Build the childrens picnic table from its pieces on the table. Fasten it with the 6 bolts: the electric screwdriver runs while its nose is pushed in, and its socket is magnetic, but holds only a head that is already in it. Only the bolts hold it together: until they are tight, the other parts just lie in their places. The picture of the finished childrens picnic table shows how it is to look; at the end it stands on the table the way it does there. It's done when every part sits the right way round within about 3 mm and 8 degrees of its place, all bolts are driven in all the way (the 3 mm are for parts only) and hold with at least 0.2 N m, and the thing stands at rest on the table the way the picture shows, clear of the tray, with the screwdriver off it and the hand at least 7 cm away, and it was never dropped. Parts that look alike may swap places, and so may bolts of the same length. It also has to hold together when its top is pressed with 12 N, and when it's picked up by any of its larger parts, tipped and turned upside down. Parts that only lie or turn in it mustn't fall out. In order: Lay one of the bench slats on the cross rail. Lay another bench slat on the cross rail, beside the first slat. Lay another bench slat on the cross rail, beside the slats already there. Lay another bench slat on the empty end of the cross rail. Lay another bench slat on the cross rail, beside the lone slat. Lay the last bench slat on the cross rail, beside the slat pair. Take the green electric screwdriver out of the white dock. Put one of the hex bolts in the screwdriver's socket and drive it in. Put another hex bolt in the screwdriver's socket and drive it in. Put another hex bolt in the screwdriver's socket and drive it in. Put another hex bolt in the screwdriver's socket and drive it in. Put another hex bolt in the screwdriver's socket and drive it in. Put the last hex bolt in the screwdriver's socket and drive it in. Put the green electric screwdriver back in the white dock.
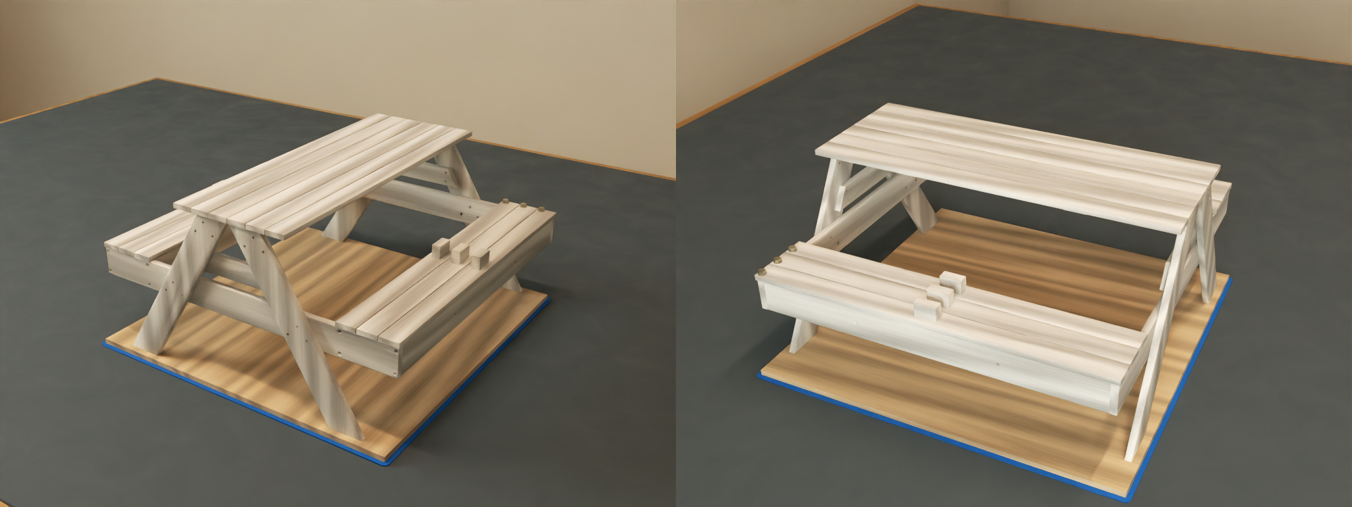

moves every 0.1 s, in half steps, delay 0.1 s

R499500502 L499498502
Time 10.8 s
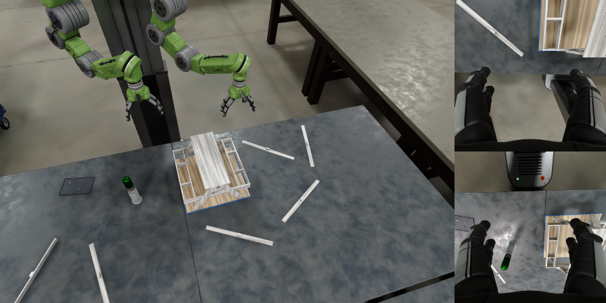C551 R409712472500600499596501527126t518426647i518574647m482574647r482426647e351677514 L516723492500600500404500473126t518574647i518426647m482426647r482574647e455682534

hold
hold
hold
hold
R496498502
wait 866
B500493500
B500482500
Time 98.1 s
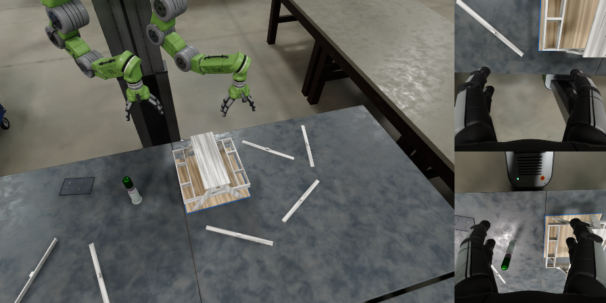C551 R409712472500600499596501527126t518426647i518574647m482574647r482426647e351677514 L516723492500600500404500473126t518574647i518426647m482426647r482574647e455682534

B500468500
B500457501
B500447501
B500440501
B500436500
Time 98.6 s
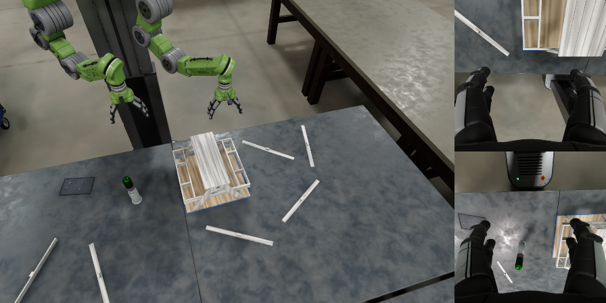C551 R390712467500600499596501527126t518426647i518574647m482574647r482426647e334677510 L497723487500600500404500473126t518574647i518426647m482426647r482574647e438682530

B500437500
B500441500
B500448501
B500456501
B500467500
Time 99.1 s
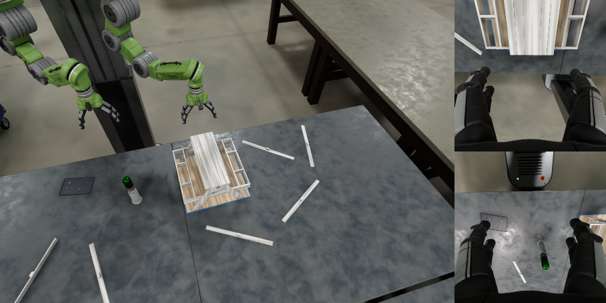C551 R361712458500600500596500527126t518426647i518574647m482574647r482426647e305677501 L467723479500600500404500473126t518574647i518426647m482426647r482574647e409682522

B500480500
B501492502
B505498511
B512498525
L503502500 B520497540
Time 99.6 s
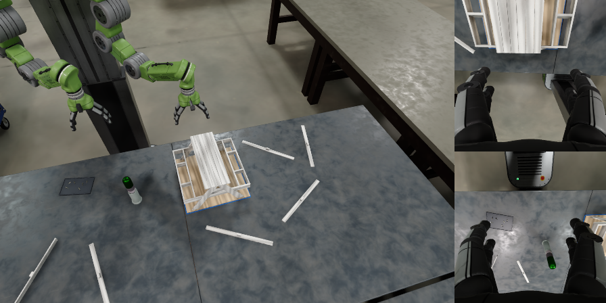C551 R356712457500600499596500529126t518426647i518574647m482574647r482426647e296677497 L462723479500600500404500471126t518574647i518426647m482426647r482574647e400682519

B526495553
R494502491 B531493564
B535492572
B537492576
B538493577
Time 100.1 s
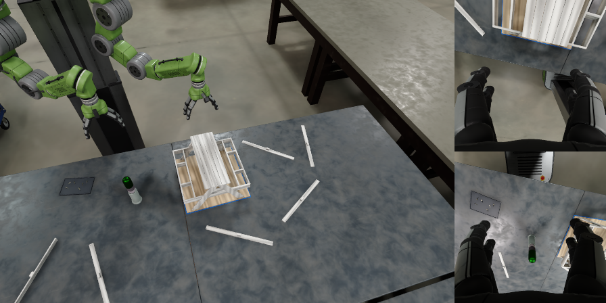C551 R373712447500600499588500548126t518426647i518574647m482574647r482426647e305677477 L472723491500600500413500452126t518574647i518426647m482426647r482574647e403682518

B537493576
B534494570
B529494561
B524495549
B517496536
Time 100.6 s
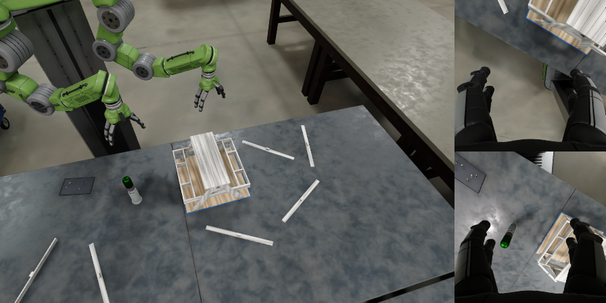C551 R397712442500600500573501568126t518426647i518574647m482574647r482426647e323677454 L482723509500600500427500432126t518574647i518426647m482426647r482574647e407682519

B510498521
hold
hold
hold
hold
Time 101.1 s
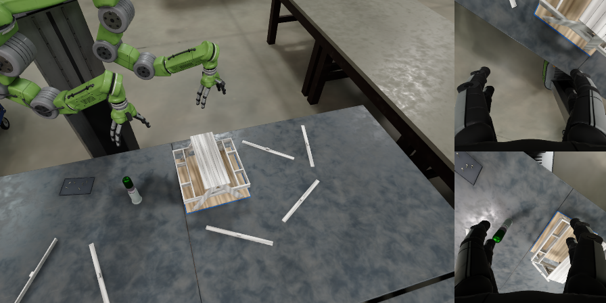C551 R401712442500600499570501572126t518426647i518574647m482574647r482426647e329677448 L483723514500600500431500428126t518574647i518426647m482426647r482574647e408682519

hold
hold
hold
hold
hold
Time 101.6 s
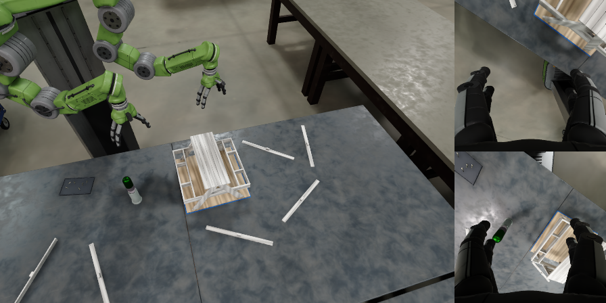C551 R401712442500600499570501572126t518426647i518574647m482574647r482426647e329677448 L483723513500600500431500428126t518574647i518426647m482426647r482574647e409682519

hold
hold
hold
R498504499 L498504499
R498514499 L498514499
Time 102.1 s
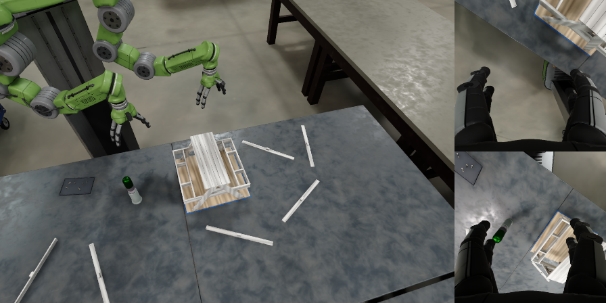C551 R401712442500600499570501572126t518426647i518574647m482574647r482426647e329677448 L483723514500600500431500428126t518574647i518426647m482426647r482574647e409682519

R497528500 L497526500e500530500
R497540500 L497538500e500546500
R497552500 L497552500e500556500
R497558500 L497558500e500560500
R497566500e500570500 L497566500e500568500
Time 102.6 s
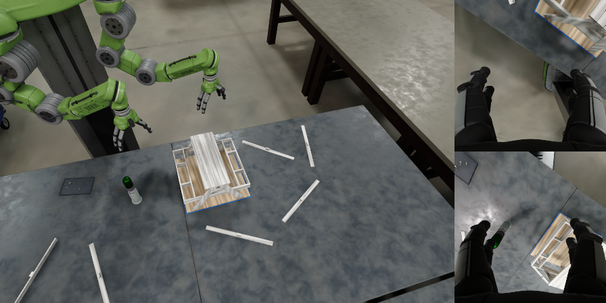C551 R401722442500600499570501572126t518426647i518574647m482574647r482426647e329685448 L483733513500600500431500428126t518574647i518426647m482426647r482574647e409690519

R497570500 L497570500e500572500
R499572502 L500570500e500574500
R497570500e500572500 L499568502e500572500
R497566500 L497564500e500566500
R497558500 L497558500e500558500
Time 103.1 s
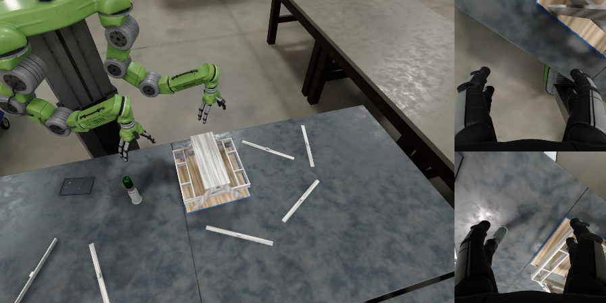C551 R401740442500600499570501572126t518426647i518574647m482574647r482426647e329703448 L483751514500600500431500428126t518574647i518426647m482426647r482574647e409709519

R497548500 L497546500e500548500
R497536500 L497534500
R497522500 L497522500e500524500
hold
hold
